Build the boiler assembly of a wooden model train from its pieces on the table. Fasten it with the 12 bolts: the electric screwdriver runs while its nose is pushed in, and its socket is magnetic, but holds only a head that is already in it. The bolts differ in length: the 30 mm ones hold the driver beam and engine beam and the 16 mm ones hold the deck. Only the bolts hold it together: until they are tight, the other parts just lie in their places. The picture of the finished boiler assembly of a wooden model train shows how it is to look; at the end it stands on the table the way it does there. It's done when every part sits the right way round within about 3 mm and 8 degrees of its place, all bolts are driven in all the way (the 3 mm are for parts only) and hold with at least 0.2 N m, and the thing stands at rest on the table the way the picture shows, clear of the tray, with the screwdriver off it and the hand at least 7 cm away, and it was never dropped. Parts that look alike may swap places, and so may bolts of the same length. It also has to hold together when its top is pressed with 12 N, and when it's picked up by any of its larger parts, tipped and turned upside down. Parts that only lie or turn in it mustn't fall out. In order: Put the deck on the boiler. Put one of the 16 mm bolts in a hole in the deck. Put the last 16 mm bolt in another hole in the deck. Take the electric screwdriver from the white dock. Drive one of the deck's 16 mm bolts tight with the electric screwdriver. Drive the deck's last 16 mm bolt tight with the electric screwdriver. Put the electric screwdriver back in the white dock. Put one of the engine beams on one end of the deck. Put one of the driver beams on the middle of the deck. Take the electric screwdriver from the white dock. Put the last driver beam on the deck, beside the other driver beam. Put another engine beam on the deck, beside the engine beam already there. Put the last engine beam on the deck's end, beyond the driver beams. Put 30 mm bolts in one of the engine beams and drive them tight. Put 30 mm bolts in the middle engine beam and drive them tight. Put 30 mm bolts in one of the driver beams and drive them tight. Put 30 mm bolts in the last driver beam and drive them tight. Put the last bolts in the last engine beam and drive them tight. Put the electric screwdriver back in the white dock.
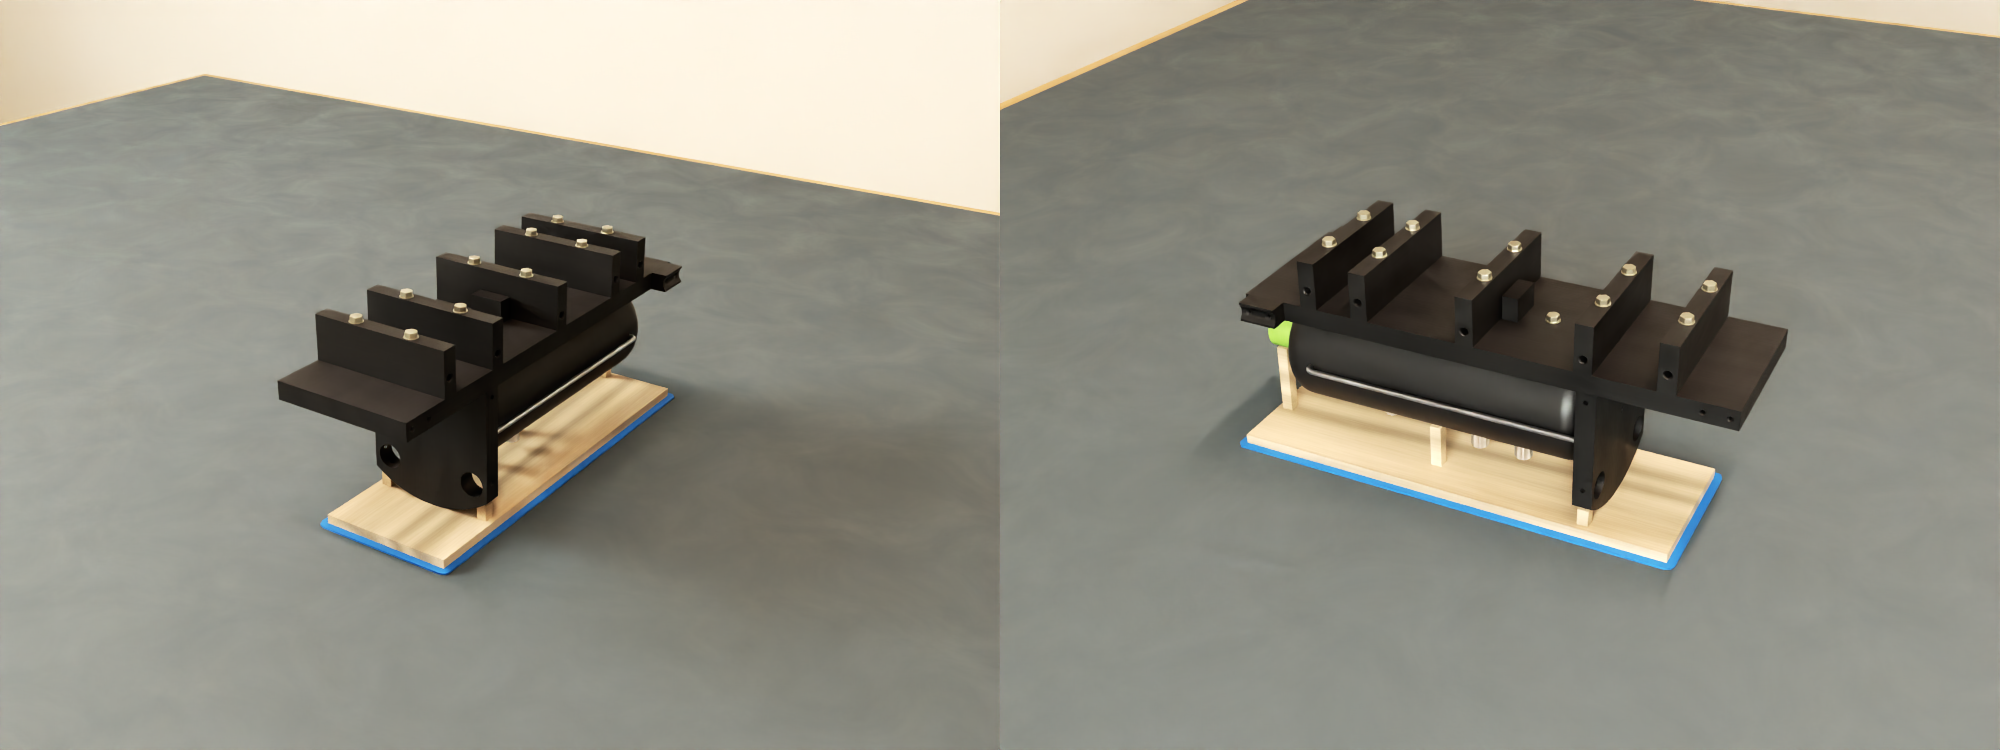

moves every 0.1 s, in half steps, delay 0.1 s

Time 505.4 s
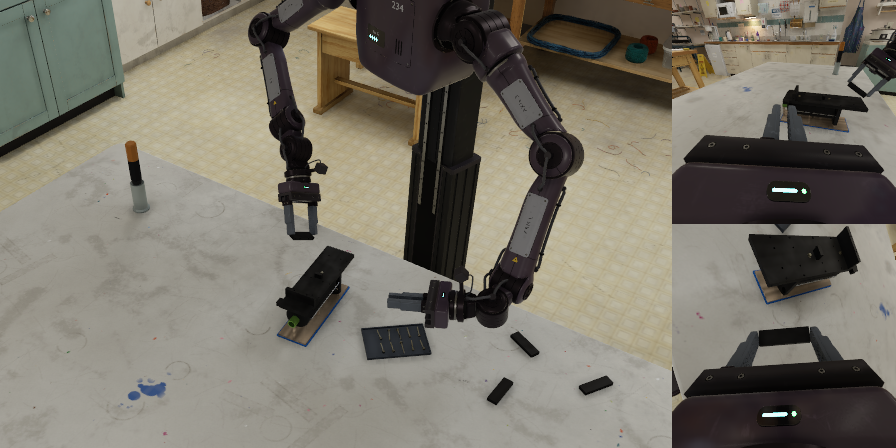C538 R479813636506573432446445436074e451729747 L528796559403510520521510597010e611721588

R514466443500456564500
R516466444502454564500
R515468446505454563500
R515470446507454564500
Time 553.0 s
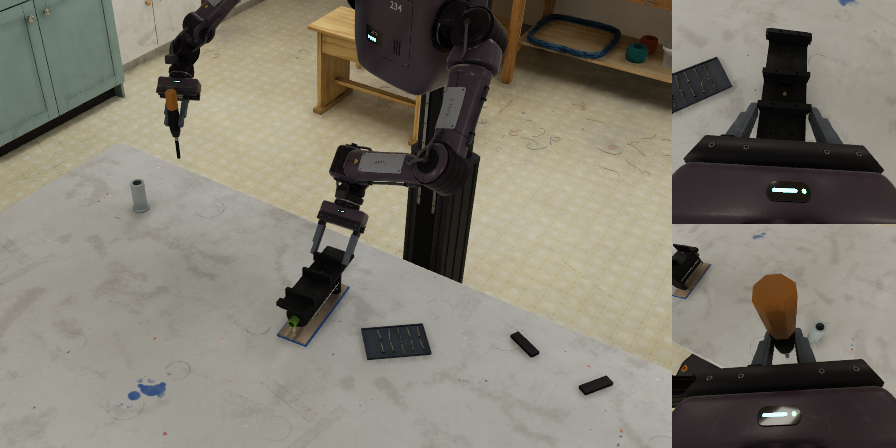C538 R389780711492564424401500511028e455684783 L495811610469572438410499544073e554730588

L503504499
L503502499
L504502502
hold
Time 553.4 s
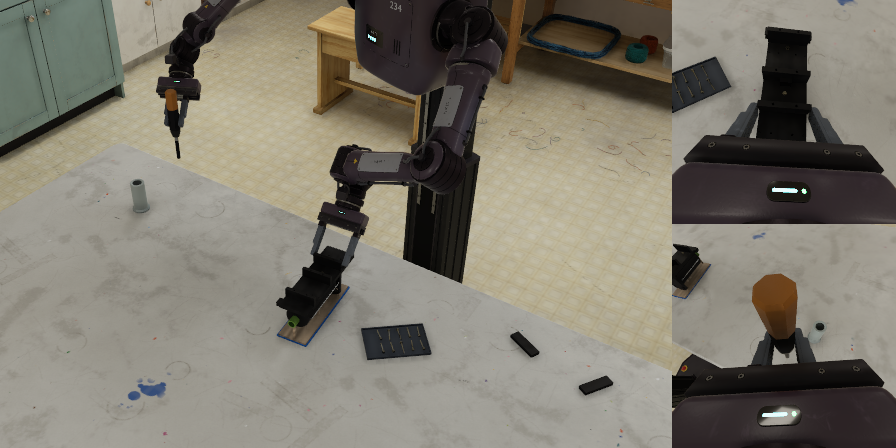C538 R389780711492564424401500511028e455684783 L495812610468571438411499545073e552729587

hold
L502500501
L503500499
L503500499500500500500
L503500497
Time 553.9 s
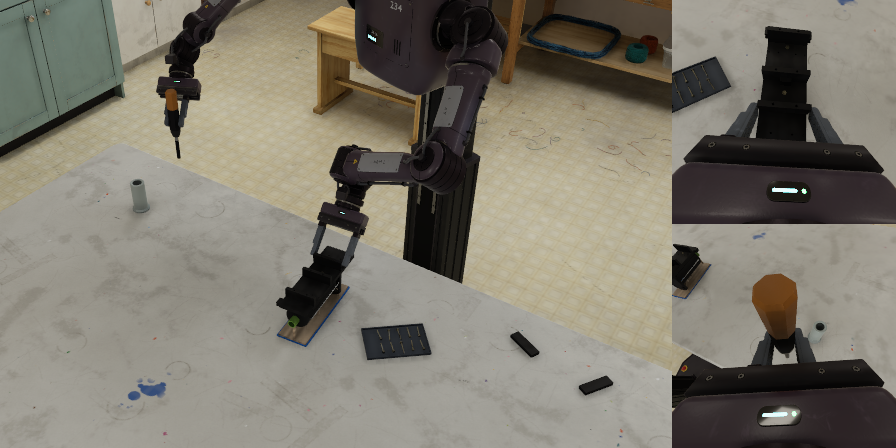C538 R389780711491564424401500511028e455684783 L495812610468571438411499545073e552729587

hold
L505500498
L504500500
hold
